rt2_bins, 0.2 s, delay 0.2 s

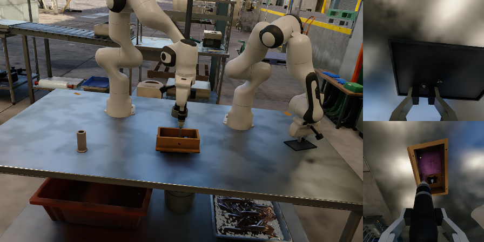R 446 25 995, 0 0 -100, -100 8 0, 34. L 208 687 779, -4 -1 -100, 52 -86 -1, 14. Camera 1668 50 1460, -91 -2 -40, -6 99 9

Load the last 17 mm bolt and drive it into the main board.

0 128 128 127 128 128 128 177 128 128 128 128 128 128 210
